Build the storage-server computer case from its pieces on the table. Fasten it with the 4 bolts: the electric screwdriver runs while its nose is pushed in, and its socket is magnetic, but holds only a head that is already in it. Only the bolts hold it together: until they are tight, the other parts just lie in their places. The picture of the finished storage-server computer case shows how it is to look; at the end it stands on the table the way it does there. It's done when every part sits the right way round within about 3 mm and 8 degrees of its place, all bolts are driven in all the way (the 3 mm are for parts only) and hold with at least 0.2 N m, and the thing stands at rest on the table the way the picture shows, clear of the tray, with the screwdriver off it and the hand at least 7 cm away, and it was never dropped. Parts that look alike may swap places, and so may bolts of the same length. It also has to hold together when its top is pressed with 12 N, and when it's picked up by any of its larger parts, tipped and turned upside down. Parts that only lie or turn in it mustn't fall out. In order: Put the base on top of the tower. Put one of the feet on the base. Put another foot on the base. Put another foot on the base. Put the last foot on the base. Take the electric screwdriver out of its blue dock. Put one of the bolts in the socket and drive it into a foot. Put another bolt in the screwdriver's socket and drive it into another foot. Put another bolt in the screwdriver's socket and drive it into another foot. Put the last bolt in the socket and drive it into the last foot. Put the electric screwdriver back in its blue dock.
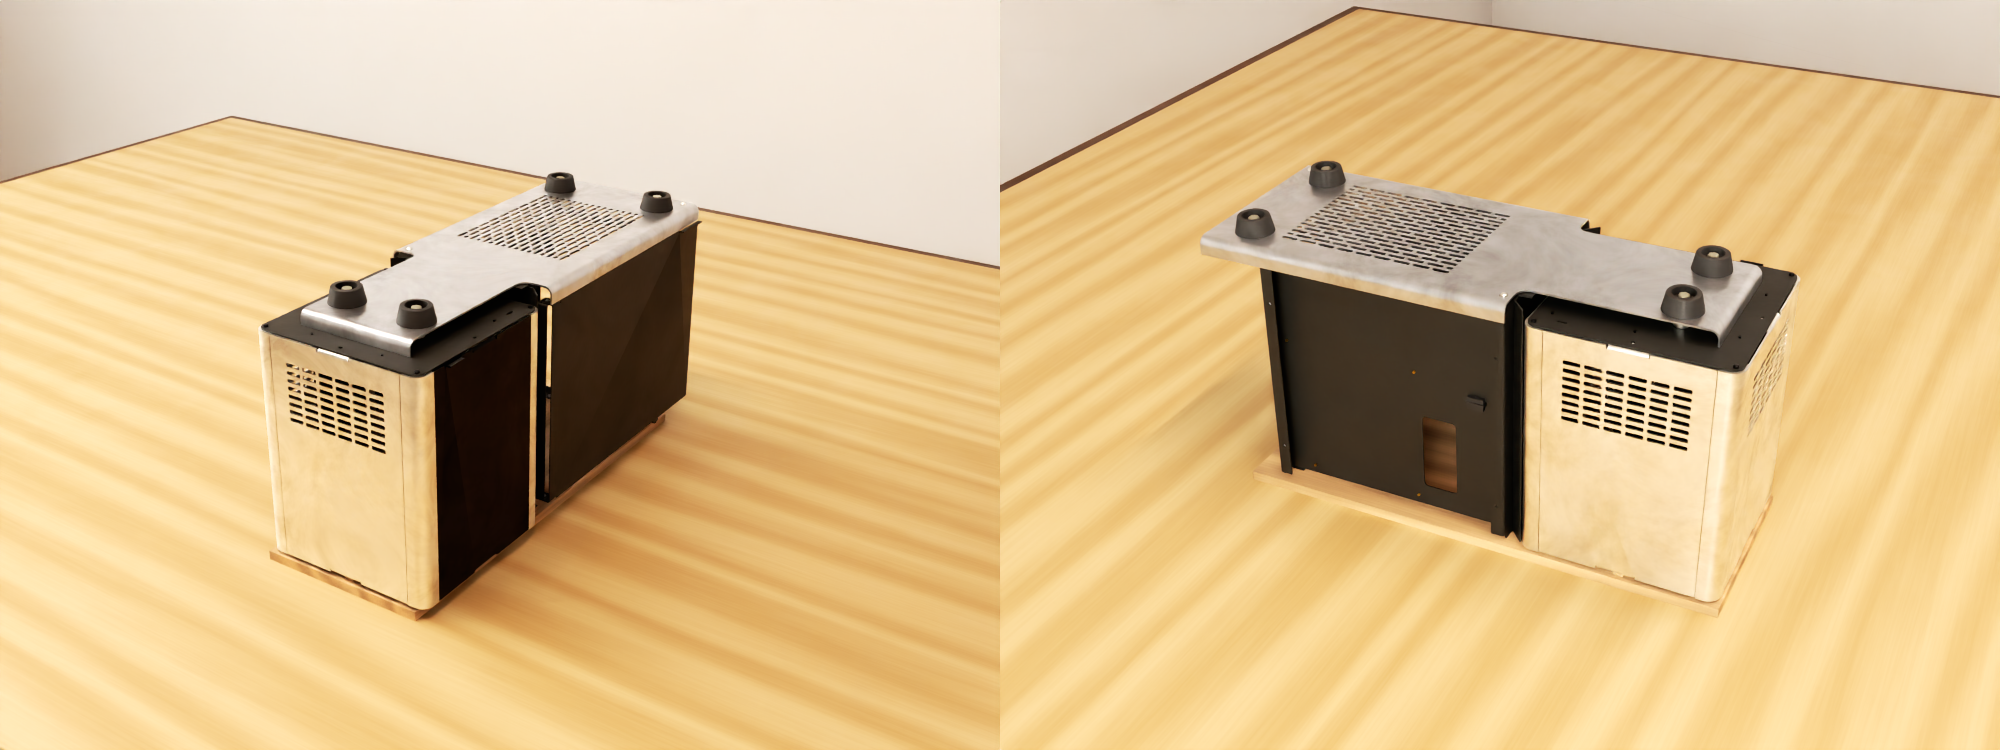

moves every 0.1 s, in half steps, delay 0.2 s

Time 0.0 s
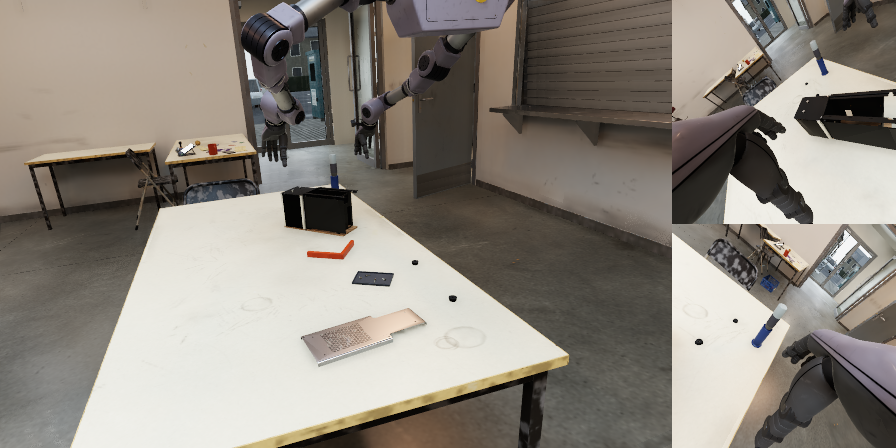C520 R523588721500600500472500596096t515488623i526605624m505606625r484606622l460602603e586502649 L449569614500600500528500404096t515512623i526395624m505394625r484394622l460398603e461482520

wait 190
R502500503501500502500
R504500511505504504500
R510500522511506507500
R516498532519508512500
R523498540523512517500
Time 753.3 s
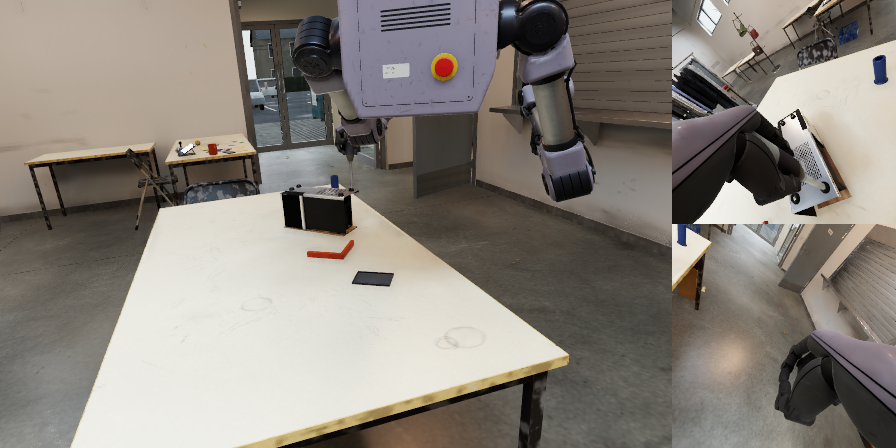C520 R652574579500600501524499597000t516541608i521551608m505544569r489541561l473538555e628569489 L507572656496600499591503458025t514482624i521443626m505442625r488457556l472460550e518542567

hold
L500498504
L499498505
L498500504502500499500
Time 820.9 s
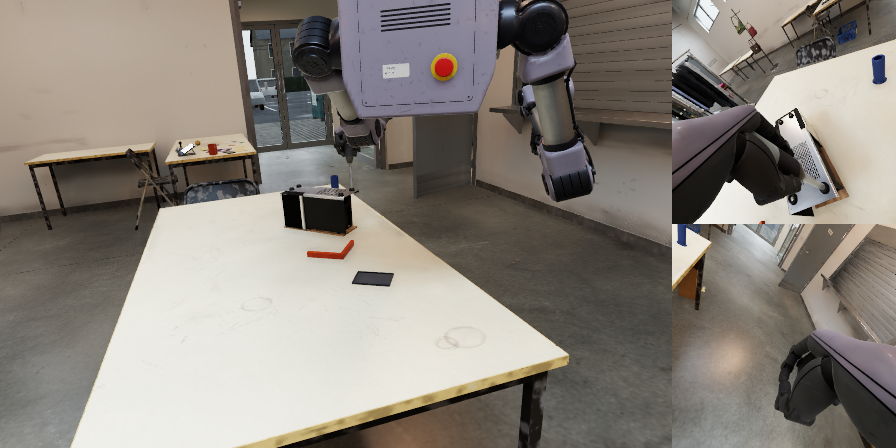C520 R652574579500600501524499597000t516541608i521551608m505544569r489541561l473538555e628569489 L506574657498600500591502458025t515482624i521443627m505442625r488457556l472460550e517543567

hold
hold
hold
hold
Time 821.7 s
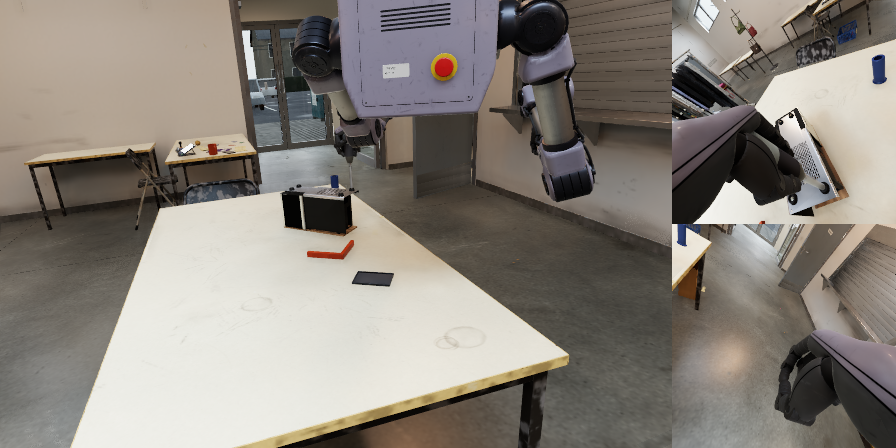C520 R652574579500600501524499597000t516541608i521551608m505544569r489541561l473538555e628569489 L506574657498600500591502458025t515482624i521443627m505442625r488457556l472460550e517543567

hold
hold
hold
hold
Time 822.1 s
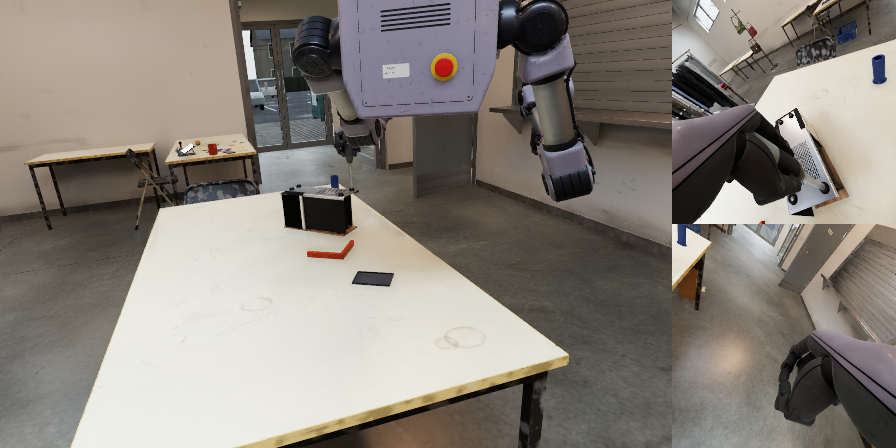C520 R652574579500600501524499597000t516541608i521551608m505544569r489541561l473538555e628569489 L506574657498600500591502458025t515482624i521443627m505442625r488457556l472460550e517543567

hold
hold
hold
hold
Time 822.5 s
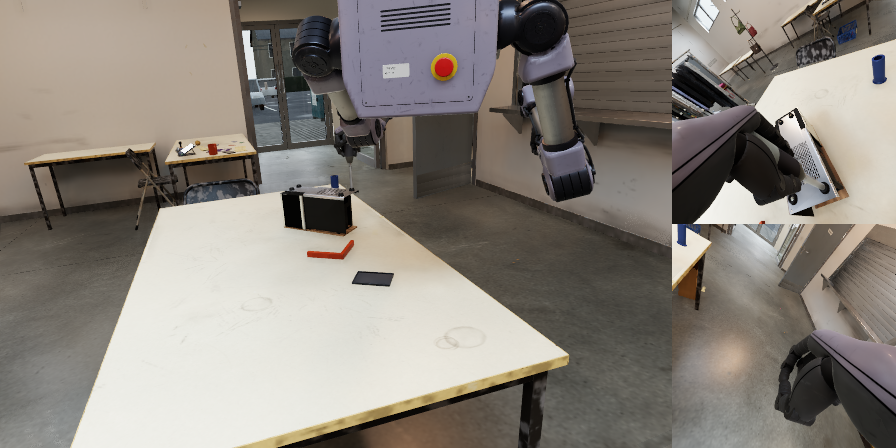C520 R652574579500600501524499597000t516541608i521551608m505544569r489541561l473538555e628569489 L506574657498600500591502458025t515482624i521443627m505442625r488457556l472460550e517543567

hold
hold
hold
hold
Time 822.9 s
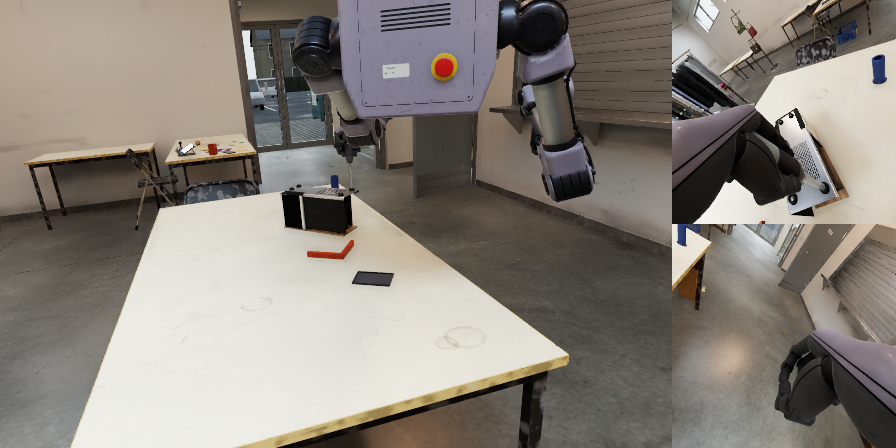C520 R652574579500600501524499597000t516541608i521551608m505544569r489541561l473538555e628569489 L506574657498600500591502458025t515482624i521443627m505442625r488457556l472460550e517543567

hold
hold
hold
hold
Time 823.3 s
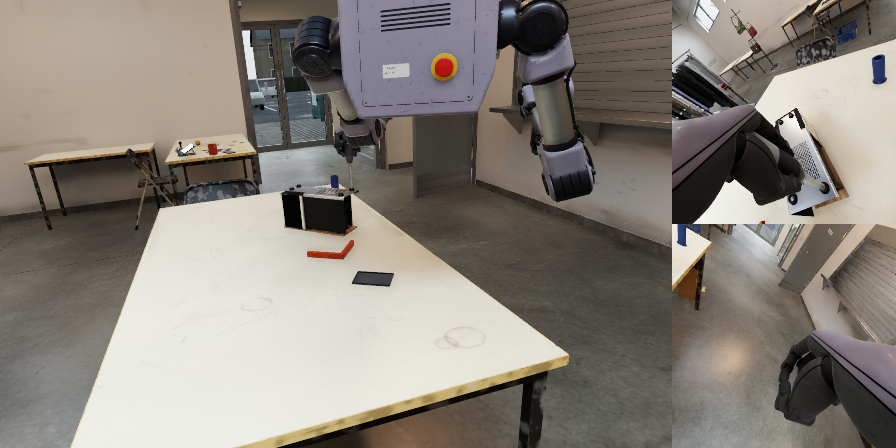C520 R652574579500600501524499597000t516541608i521551608m505544569r489541561l473538555e628569489 L506574657498600500591502458025t515482624i521443627m505442625r488457556l472460550e517543567

hold
hold
hold
hold
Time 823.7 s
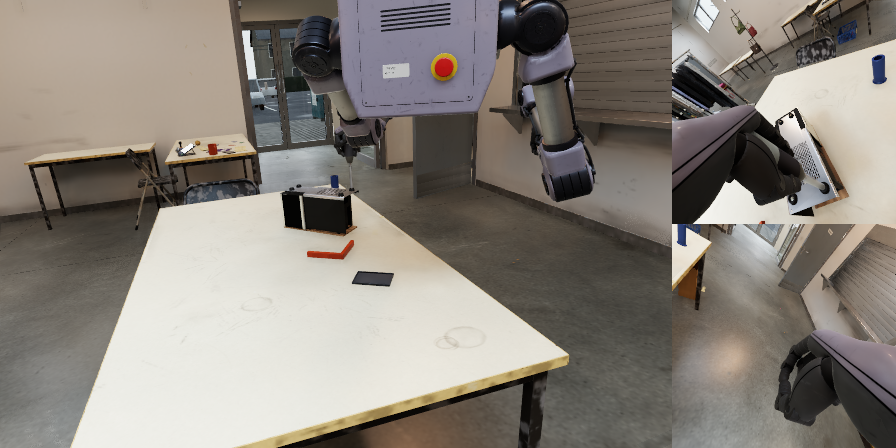C520 R652574579500600501524499597000t516541608i521551608m505544569r489541561l473538555e628569489 L506574657498600500591502458025t515482624i521443627m505442625r488457556l472460550e517543567

hold
hold
hold
L498498501
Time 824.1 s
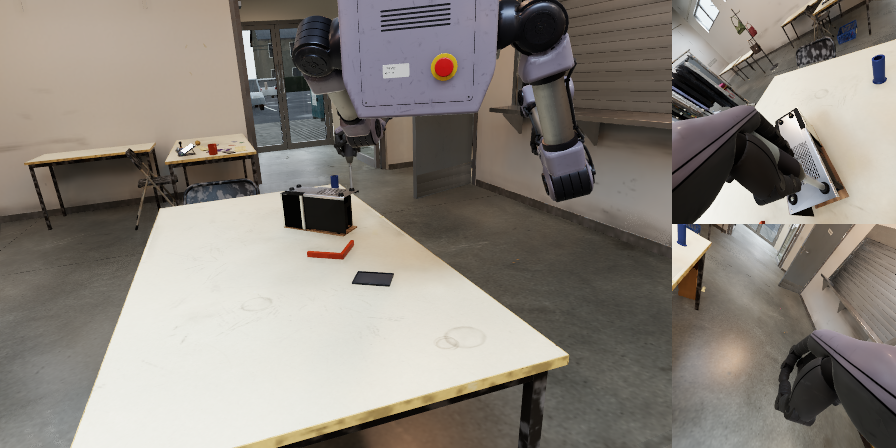C520 R652574579500600501524499597000t516541608i521551608m505544569r489541561l473538555e628569489 L506574657498600500591502458025t515482624i521443627m505442625r488457556l472460550e517543567

L497500499
hold
L500500500
L502500499499500503500
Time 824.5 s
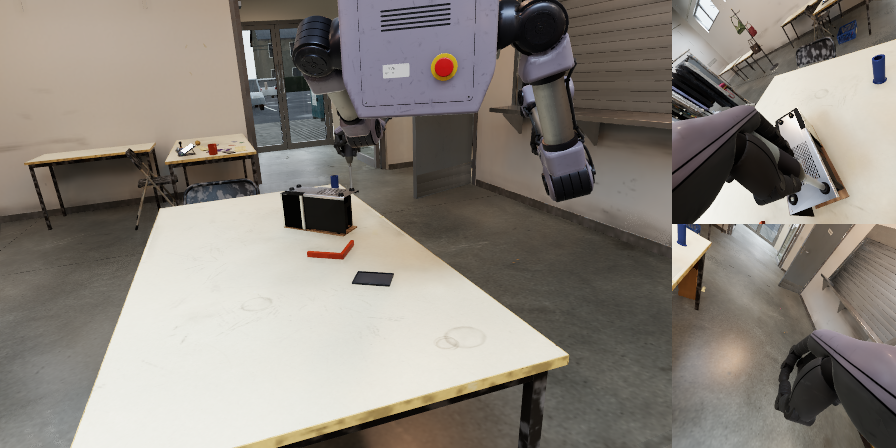C520 R652574579500600501524499597000t516541608i521551608m505544569r489541561l473538555e628569489 L506574657498600500591502458025t515482624i521443627m505442625r488457556l472460550e517543567

hold
L503498501
L504498502
L502500503
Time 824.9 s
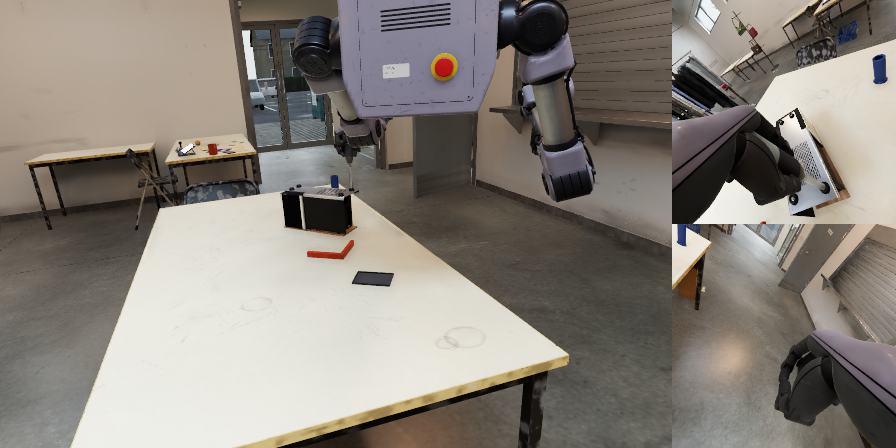C520 R652574579501600501524499597000t516541608i521551608m505544569r489541561l473538555e628569489 L506574657497600500591503458025t515482624i521443627m505442625r488457556l472460550e517543567

hold
L498500501
L498498501501500502500
L497498499
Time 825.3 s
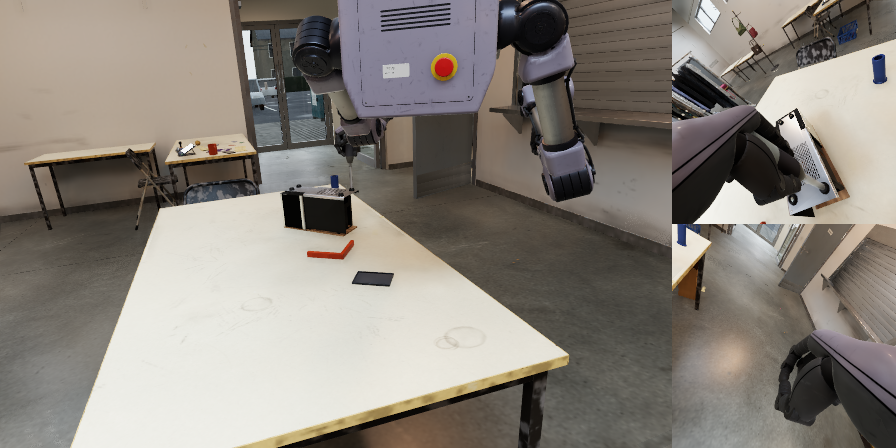C520 R652574579500600501524499597000t516541608i521551608m505544569r489541561l473538555e628569489 L506574657497600500591503458025t514482624i521443627m505442625r488457556l472460550e517542567

L497498499
L497500499
L499500498
L501498497
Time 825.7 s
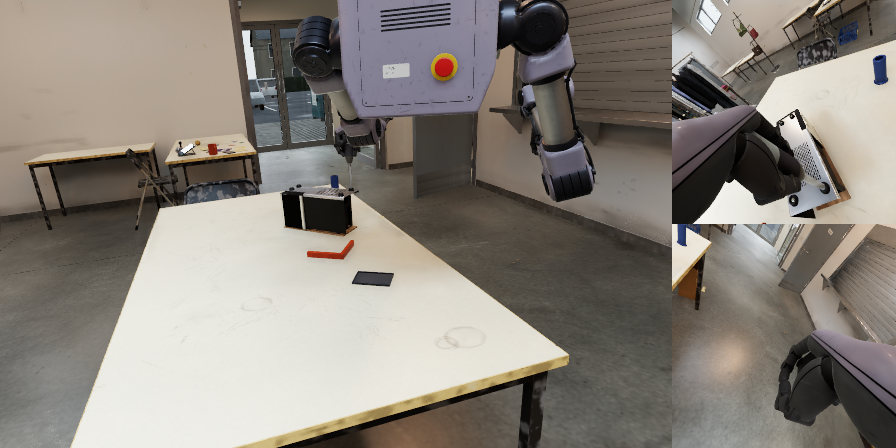C520 R652574579500600501524499597000t516541608i521551608m505544569r489541561l473538555e628569489 L506574657496600500591503458025t514482624i521443627m505442625r488457556l472460550e517543567

hold
L502498499
L503498501
L503500501
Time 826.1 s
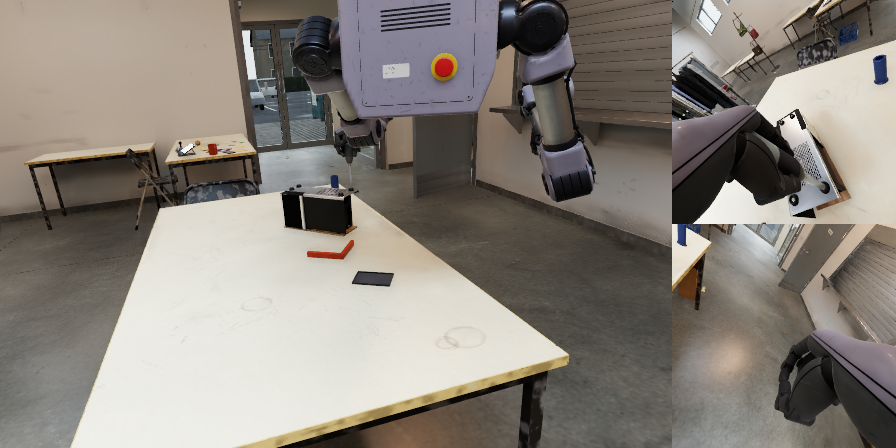C520 R652574579500600501524499597000t516541608i521551608m505544569r489541561l473538555e628569489 L506574657496600500591504458025t515482624i521443627m505442625r488457556l472460550e517543567

L504502502
hold
L501502502
L499500503
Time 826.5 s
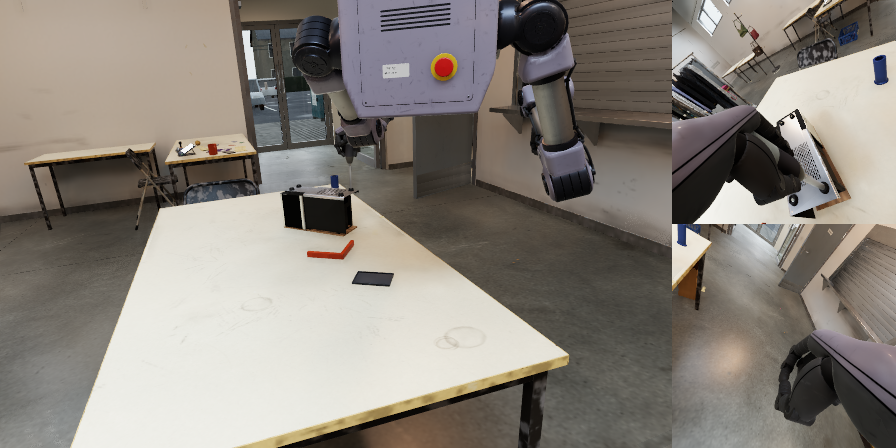C520 R652574579500600501524499597000t516541608i521551608m505544569r489541561l473538555e628569489 L506574657496600500591504458025t514482624i521443627m505442625r488457556l472460550e517543567

hold
L498500501
L497500499
hold
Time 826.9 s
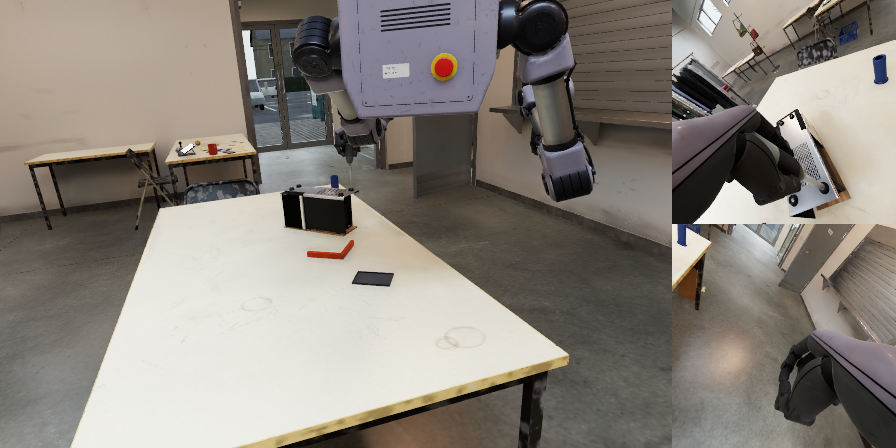C520 R652574579500600501524499597000t516541608i521551608m505544569r489541561l473538555e628569489 L506574657496600500591504458025t514482624i521443627m505442625r488457556l472460550e517542567

L499498498
hold
hold
L502498499
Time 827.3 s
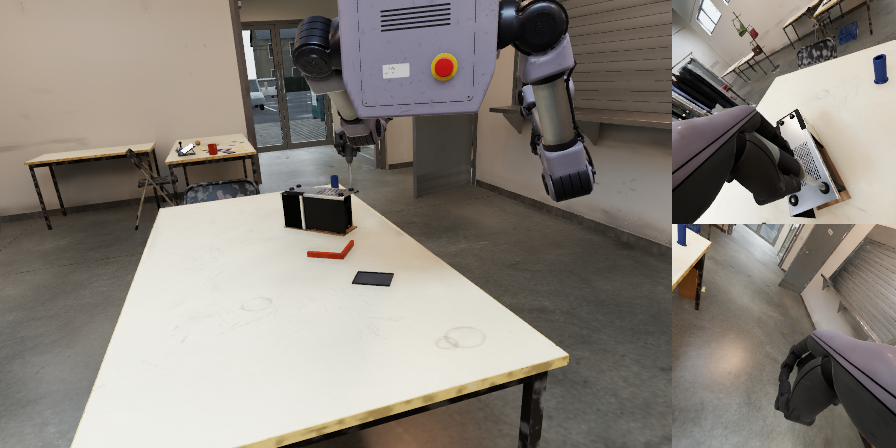C520 R652574579500600501524499597000t516541608i521551608m505544569r489541561l473538555e628569489 L506574657496600500591503458025t514482624i521443627m505442625r488457556l472460550e517543567

L502500499
hold
L501500502
hold
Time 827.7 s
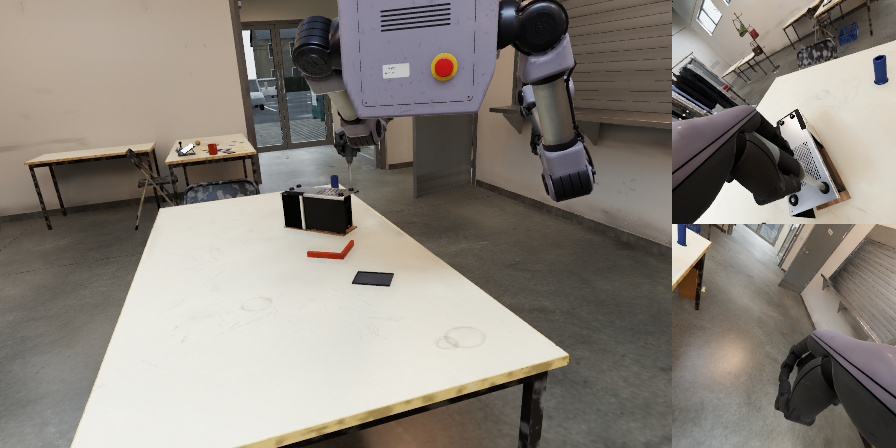C520 R652574579500600501524499597000t516541608i521551608m505544569r489541561l473538555e628569489 L506574657496600500591504458025t514482624i521443627m505442625r488457556l472460550e517543567

hold
hold
hold
hold
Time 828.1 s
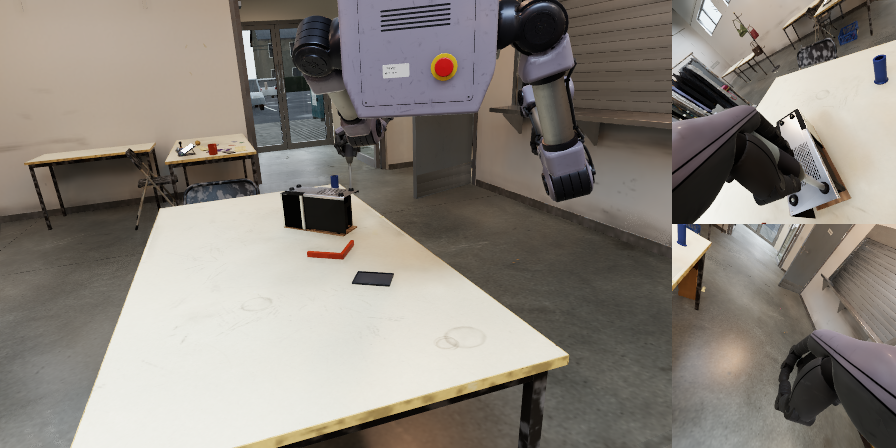C520 R652574579500600501524499597000t516541608i521551608m505544569r489541561l473538555e628569489 L506574657496600500591504458025t514482624i521443627m505442625r488457556l472460550e517543567

hold
hold
hold
hold
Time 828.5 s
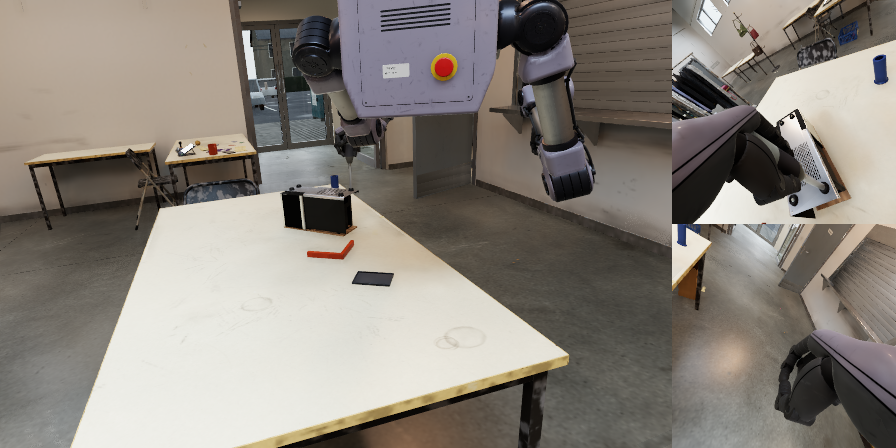C520 R652574579500600501524499597000t516541608i521551608m505544569r489541561l473538555e628569489 L506574657496600500591504458025t514482624i521443627m505442625r488457556l472460550e517543567

hold
hold
hold
hold
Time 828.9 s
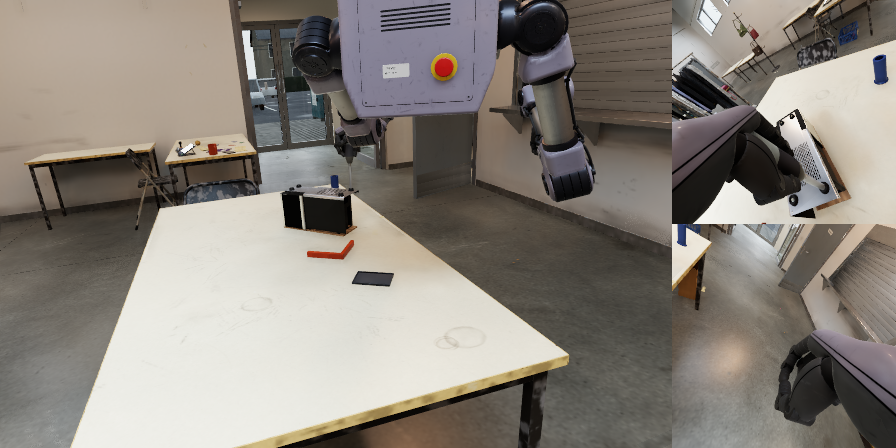C520 R652574579500600501524499597000t516541608i521551608m505544569r489541561l473538555e628569489 L506574657496600500591504458025t514482624i521443627m505442625r488457556l472460550e517543567

hold
hold
hold
hold
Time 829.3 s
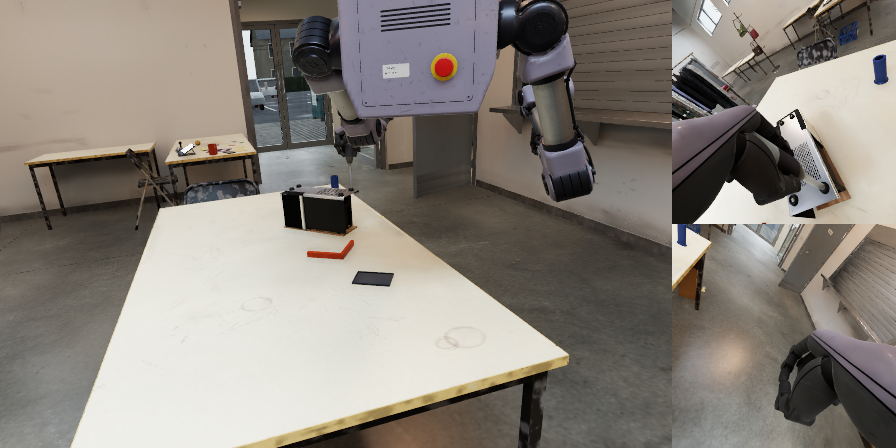C520 R652574579500600501524499597000t516541608i521551608m505544569r489541561l473538555e628569489 L506574657496600500591504458025t514482624i521443627m505442625r488457556l472460550e517543567

hold
hold
hold
hold
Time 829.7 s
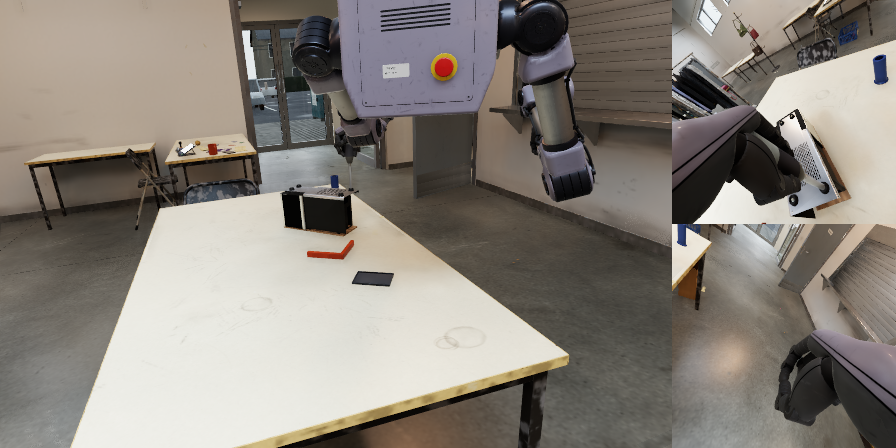C520 R652574579500600501524499597000t516541608i521551608m505544569r489541561l473538555e628569489 L506574657496600500591504458025t514482624i521443627m505442625r488457556l472460550e517543567

hold
hold
hold
hold
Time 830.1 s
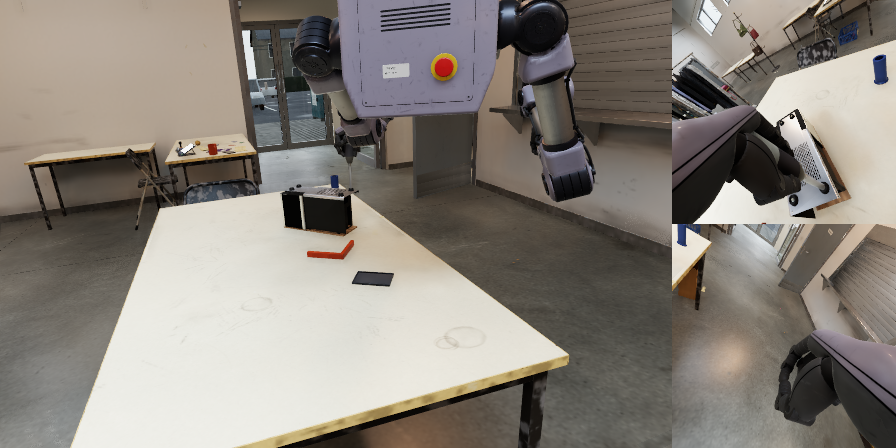C520 R652574579500600501524499597000t516541608i521551608m505544569r489541561l473538555e628569489 L506574657496600500591504458025t514482624i521443627m505442625r488457556l472460550e517543567

hold
hold
hold
hold
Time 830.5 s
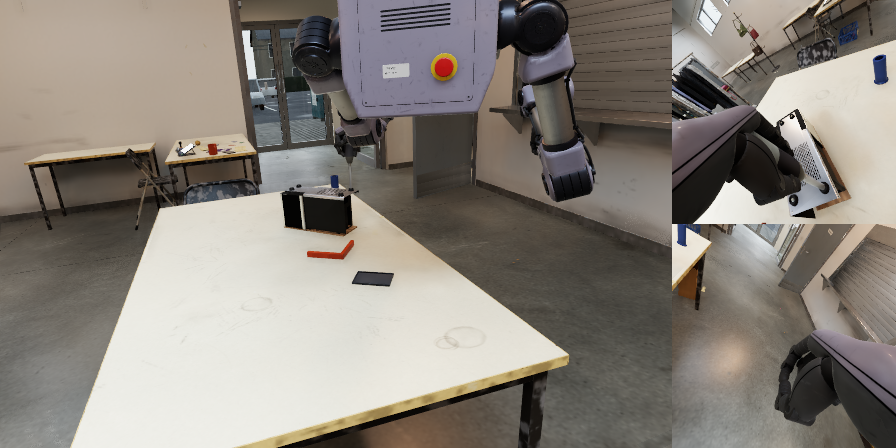C520 R652574579500600501524499597000t516541608i521551608m505544569r489541561l473538555e628569489 L506574657496600500591504458025t514482624i521443627m505442625r488457556l472460550e517543567

hold
hold
hold
hold
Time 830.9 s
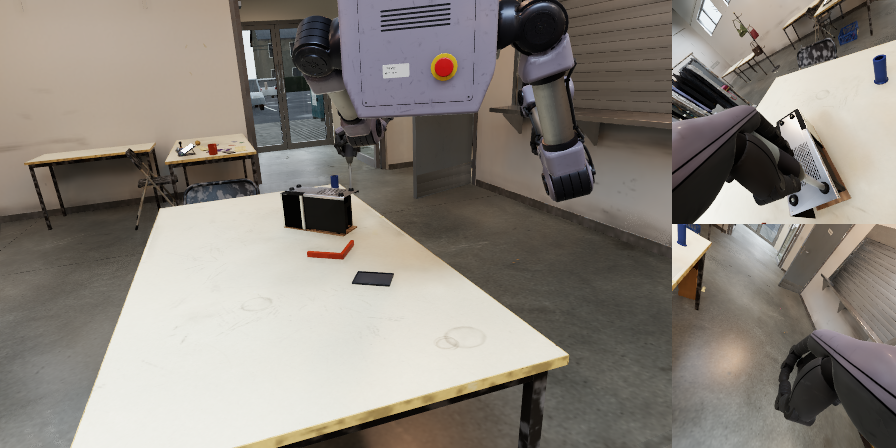C520 R652574579500600501524499597000t516541608i521551608m505544569r489541561l473538555e628569489 L506574657496600500591504458025t514482624i521443627m505442625r488457556l472460550e517543567

hold
hold
L500502500
L500506500
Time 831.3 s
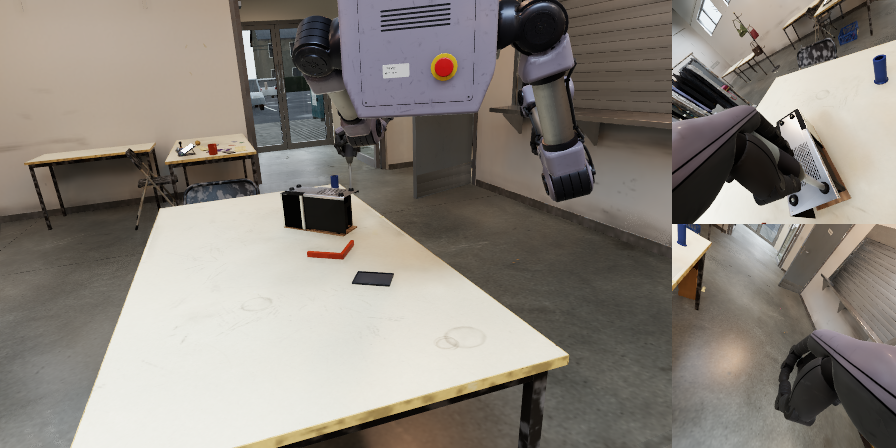C520 R652574579500600501524499597000t516541608i521551608m505544569r489541561l473538555e628569489 L506574657496600500591504458025t514482624i521443627m505442625r488457556l472460550e517543567

L500508500
L500508500
L500508500
hold
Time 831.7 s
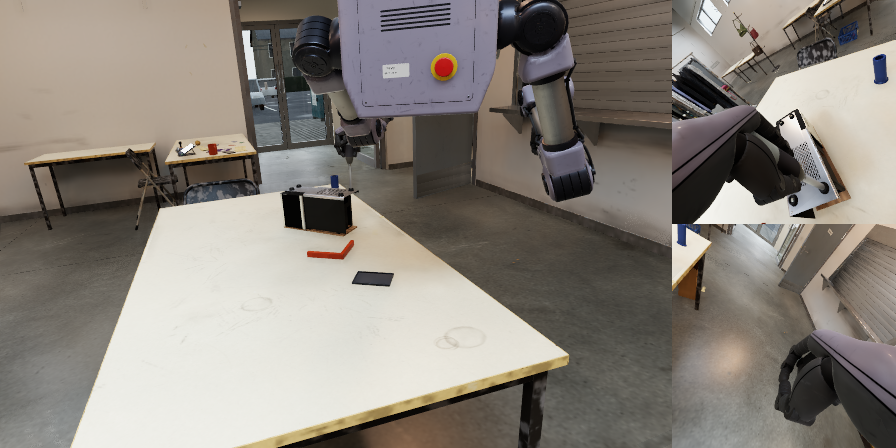C520 R652574579500600501524499597000t516541608i521551608m505544569r489541561l473538555e628569489 L506575657496600500591504458025t514482624i521443627m505442625r488457556l472460550e517543567

L501510497t506455483
hold
hold
hold
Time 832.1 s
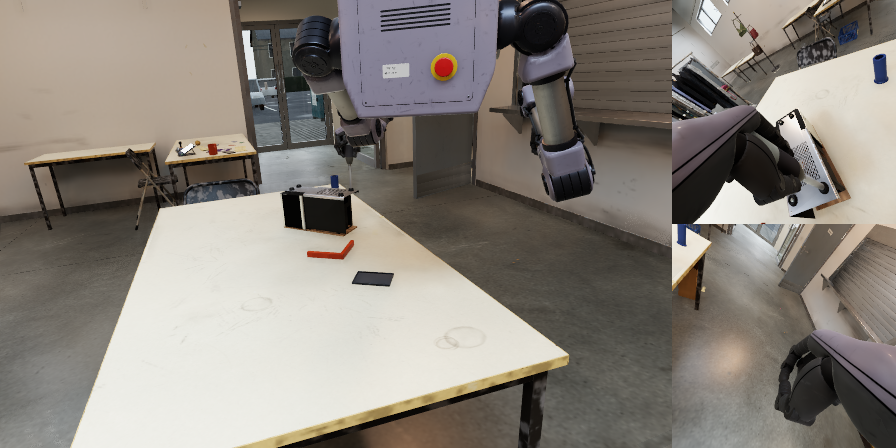C520 R652574579500600501524499597000t516541608i521551608m505544569r489541561l473538555e628569489 L506575657496600500591504458025t514482624i521443627m505442625r488457556l472460550e517543567

L502510499
hold
L501510497
L501510497
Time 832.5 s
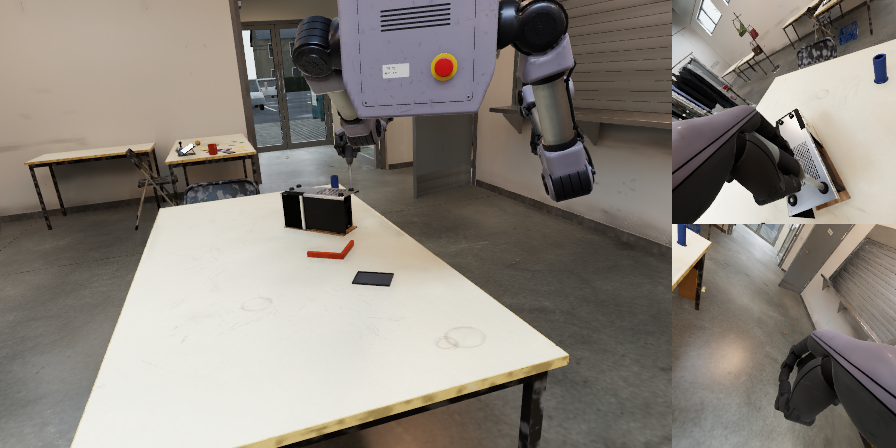C520 R652574579500600501524499597000t516541608i521551608m505544569r489541561l473538555e628569489 L506575657496600500591504458025t514482624i521443626m505442625r488457555l472460550e517543567

hold
hold
hold
hold
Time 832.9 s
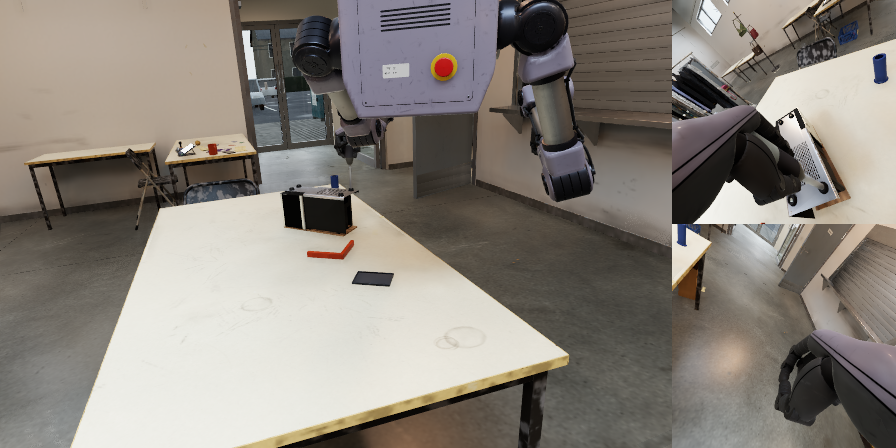C520 R652574579500600501524499597000t516541608i521551608m505544569r489541561l473538555e628569489 L506575657496600500591504458025t514482624i521443627m505442625r488457555l472460550e517543567

hold
hold
hold
hold
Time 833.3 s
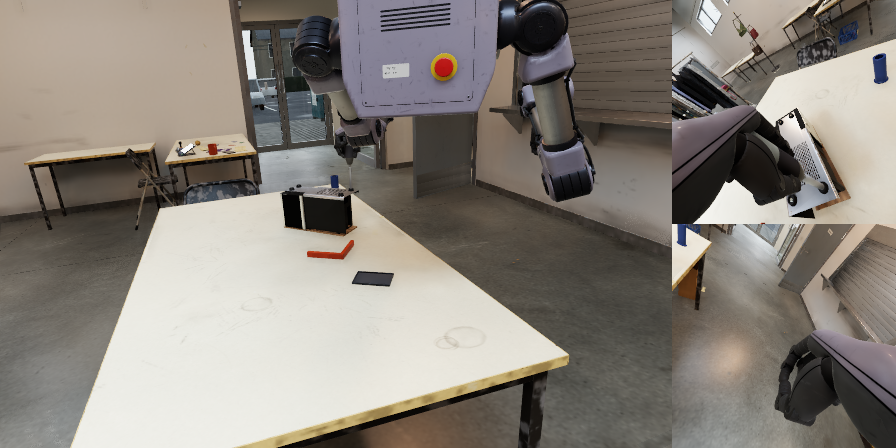C520 R652574579500600501524499597000t516541608i521551608m505544569r489541561l473538555e628569489 L506576657496600500591504458025t514482624i521443627m505442625r488457555l472460550e517543567

hold
hold
hold
hold
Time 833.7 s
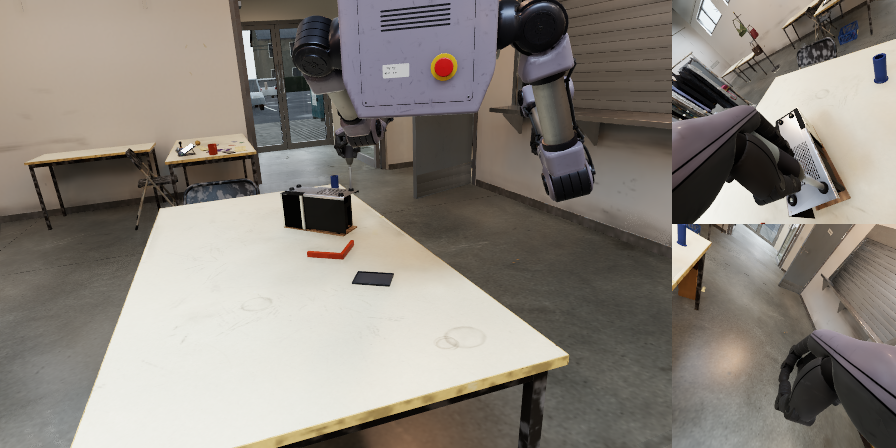C520 R652574579500600501524499597000t516541608i521551608m505544569r489541561l473538555e628569489 L506576657496600500591504458025t514482624i521443627m505442625r488457556l472460550e517543567

hold
hold
hold
hold
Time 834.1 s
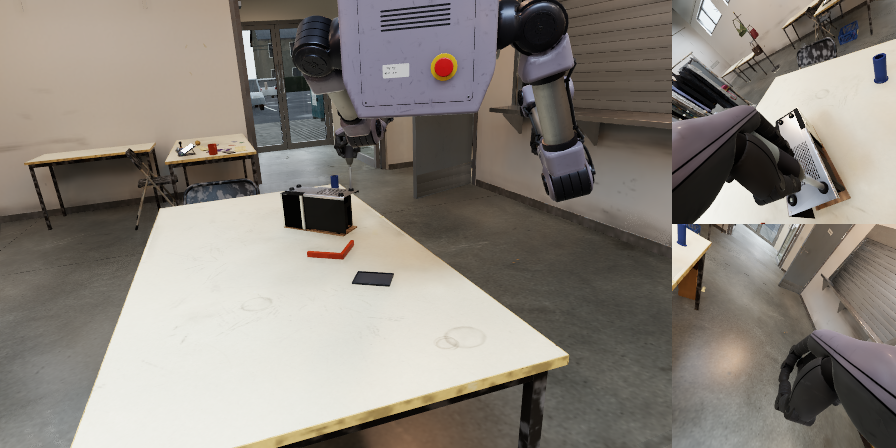C520 R652574579500600501524499597000t516541608i521551608m505544569r489541561l473538555e628569489 L506576657496600500591504458025t514482624i521443627m505442625r488457556l472460550e517543567

hold
hold
hold
hold
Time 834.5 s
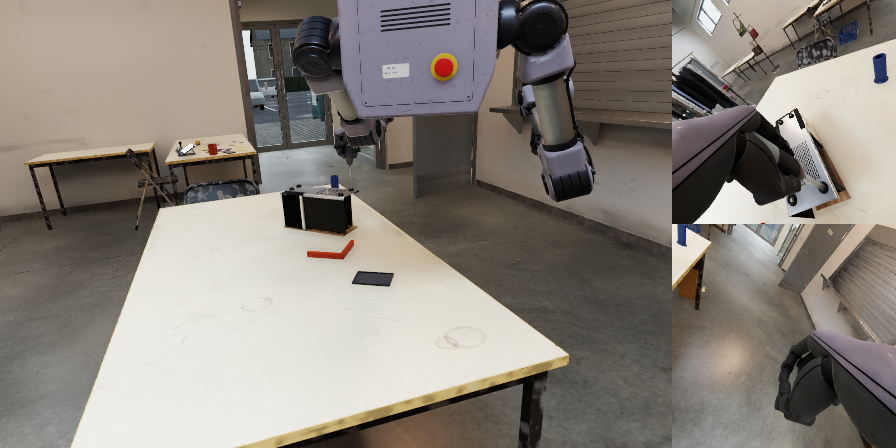C520 R652574579500600501524499597000t516541608i521551608m505544569r489541561l473538555e628569489 L506576657496600500591504458025t514482624i521443627m505442625r488457556l472460550e517543567

hold
hold
L502510499
hold
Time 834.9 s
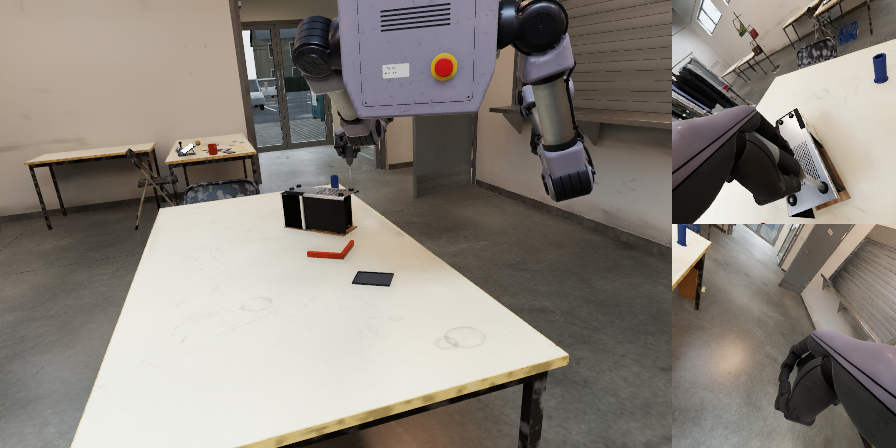C520 R652574579500600501524499597000t516541608i521551608m505544569r489541561l473538555e628569489 L506576657496600500591504458025t514482624i521443627m505442625r488457556l472460550e517543567

L501510497
hold
hold
L500510500
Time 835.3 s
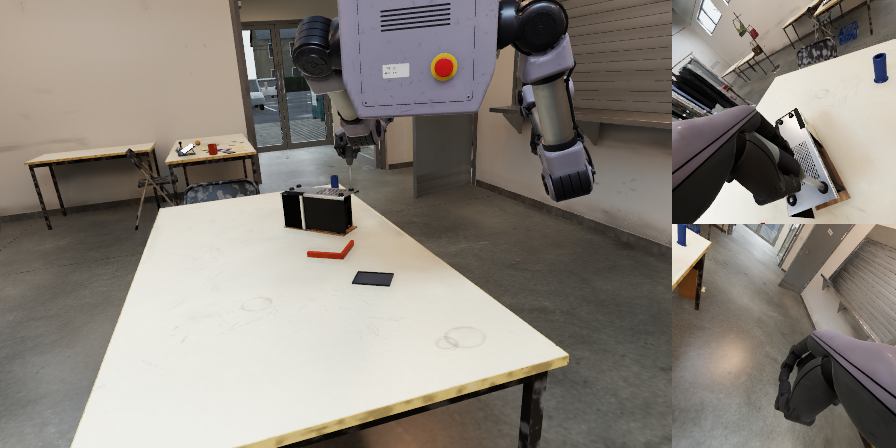C520 R652574579500600501524499597000t516541608i521551608m505544569r489541561l473538555e628569489 L506576657496600500591504458025t514482624i521443627m505442625r488457556l472460550e517543567

hold
L501510497
hold
hold
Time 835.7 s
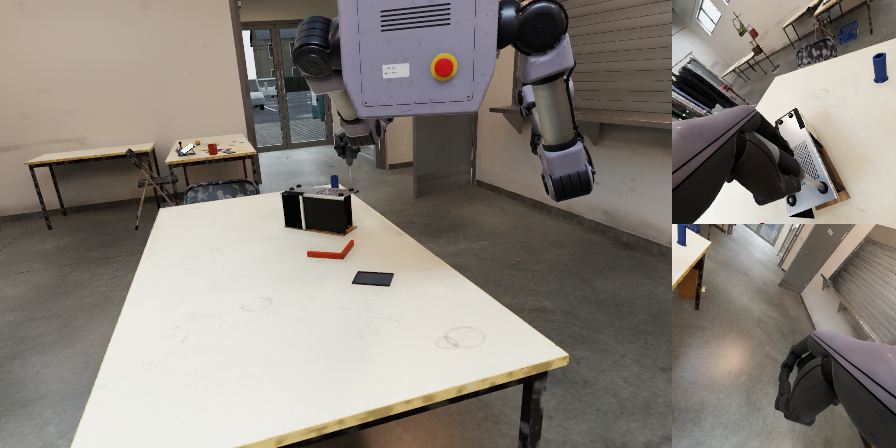C520 R652574579500600501524499597000t516541608i521551608m505544569r489541561l473538555e628569489 L506576657496600500591503458025t514482624i521443626m505442625r488457555l472460550e517543567

hold
hold
L502510499
hold
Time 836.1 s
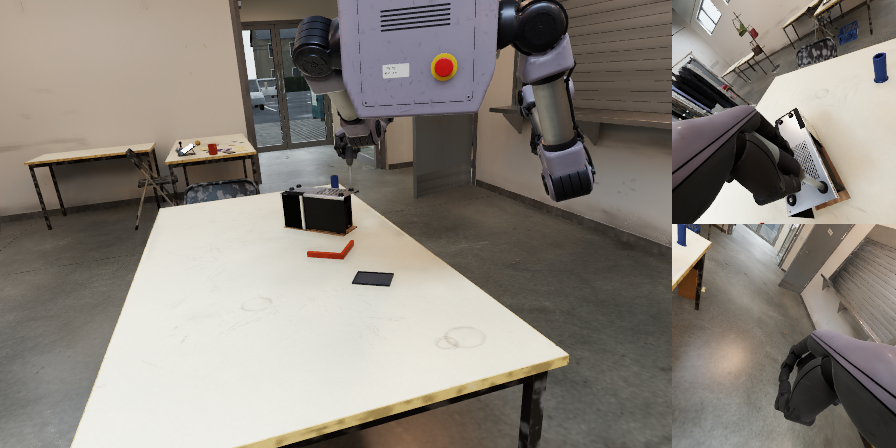C520 R652574579500600501524499597000t516541608i521551608m505544569r489541561l473538555e628569489 L506576657496600500591504458025t514482624i521443627m505442625r488457555l472460550e517543567

L501510497
L501512497t507455483
L502514499t505455483
L502516499
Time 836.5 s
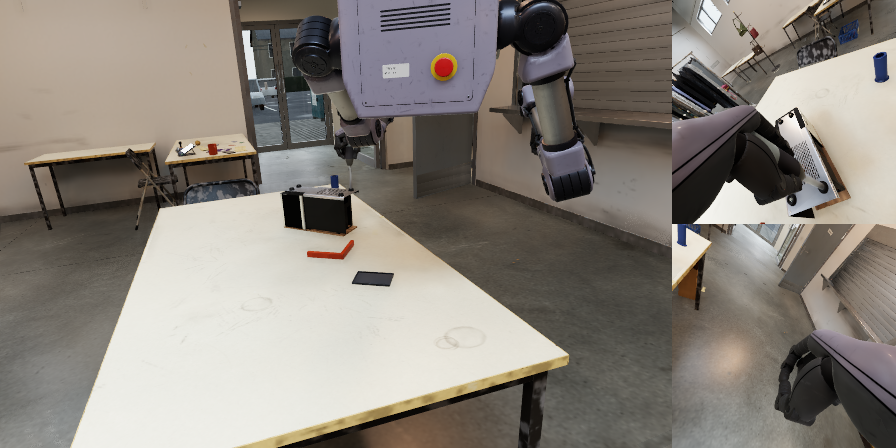C520 R652574579500600501524499597000t516541608i521551608m505544569r489541561l473538555e628569489 L506577657496600500591504458025t516482624i521443627m505442625r488457555l472460550e517543567

hold
L501518497
hold
hold
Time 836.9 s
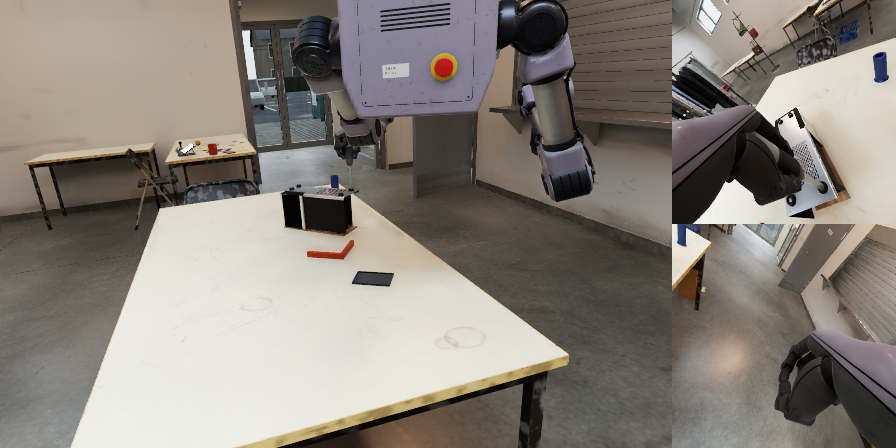C520 R652574579500600501524499597000t516541608i521551608m505544569r489541561l473538555e628569489 L506577657496600500591503458025t515482624i521443627m505442625r488457555l472460550e517543567

hold
hold
hold
Lt505455483
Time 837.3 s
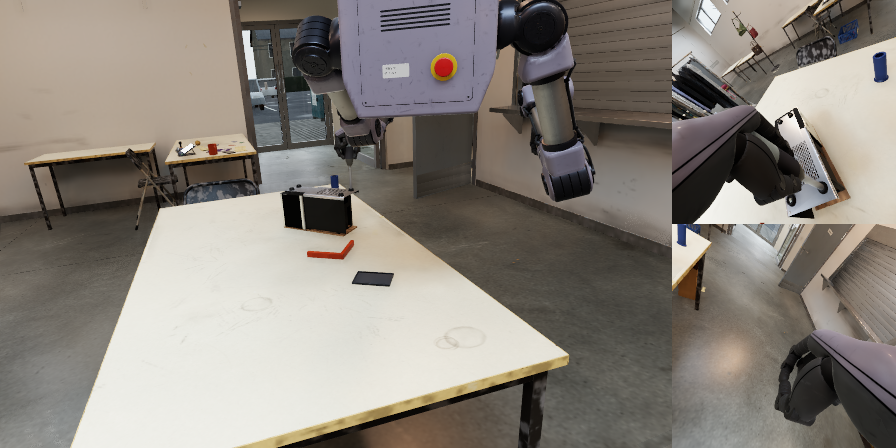C520 R652574579500600501524499597000t516541608i521551608m505544569r489541561l473538555e628569489 L506577657496600499591503458025t515482624i521443626m505442625r488457555l472460550e517543567

hold
hold
hold
hold
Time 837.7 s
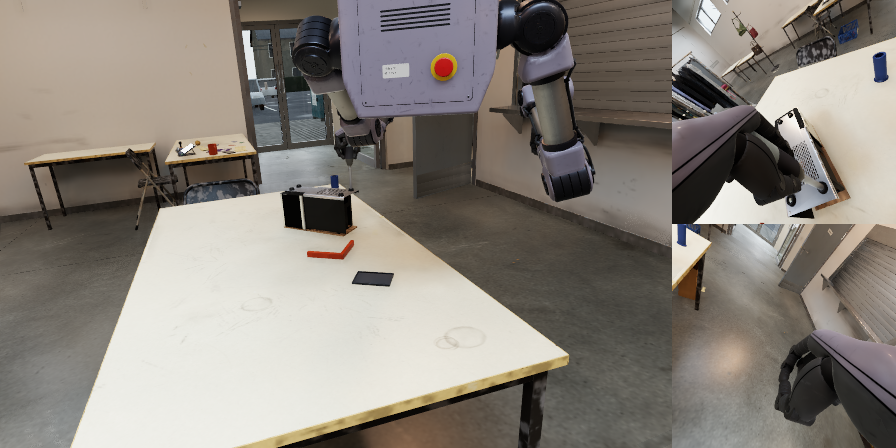C520 R652574579500600501524499597000t516541608i521551608m505544569r489541561l473538555e628569489 L506577657496600499591503458025t515482624i521443626m505442625r488457555l472460550e517543567

hold
hold
hold
hold
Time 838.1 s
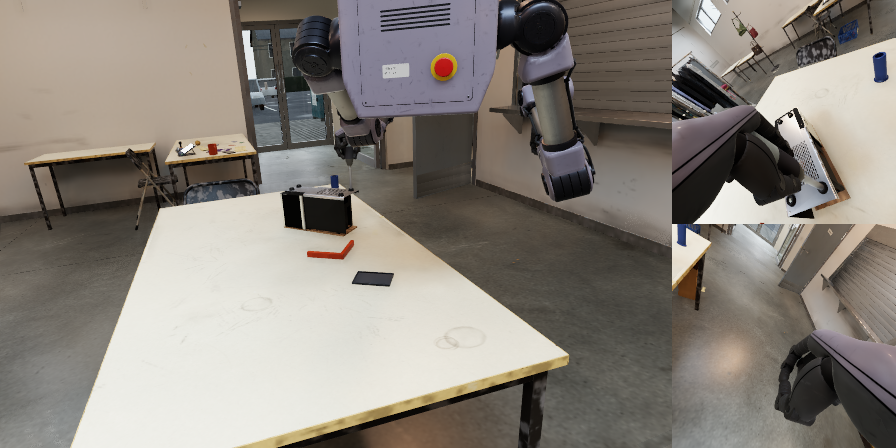C520 R652574580500600501524499597000t516541608i521551608m505544569r489541561l473538555e628569489 L506577657496600500591503458025t515482624i521443626m505442625r488457555l472460550e517543567

hold
hold
hold
hold
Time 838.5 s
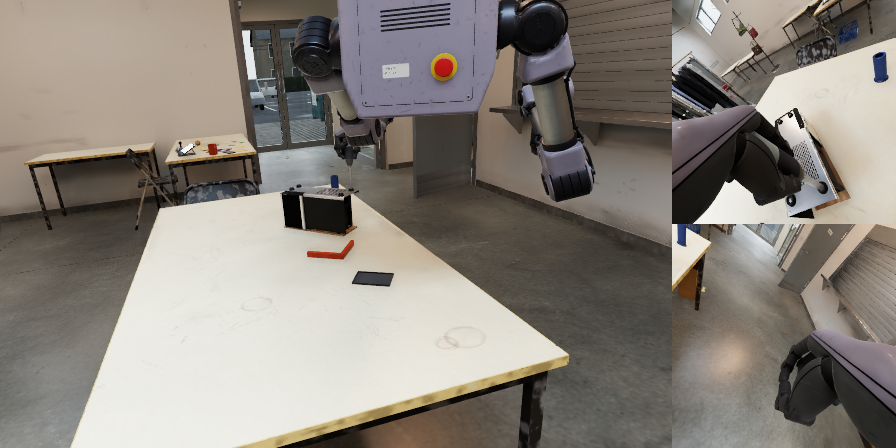C520 R652574580500600501524499597000t516541608i521551608m505544569r489541561l473538555e628569489 L506577657496600500591503458025t514482624i521443626m505442625r488457555l472460550e517543567

hold
hold
hold
hold
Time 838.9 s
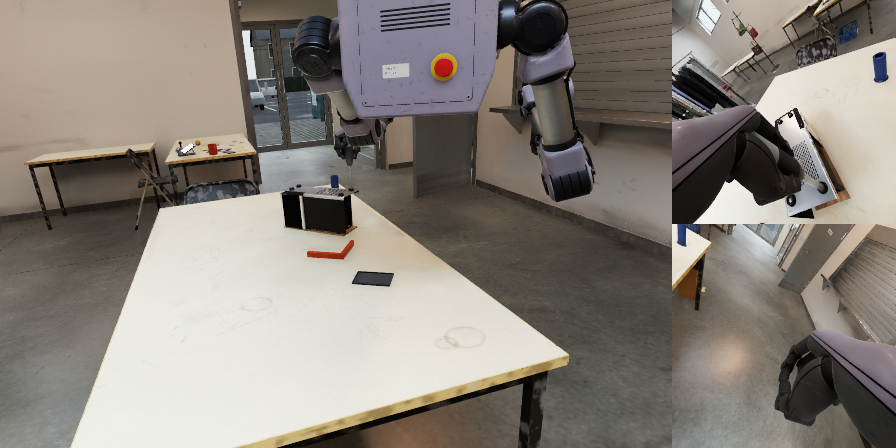C520 R652574579500600501524499597000t516541608i521551608m505544569r489541561l473538555e628569489 L506577657496600500591503458025t514482624i521443626m505442625r488457555l472460550e517543567

hold
L502520496t503472493i499517493m500511495
Lt500495499i500503499m500502499
Lt500501500i500499500m500499500
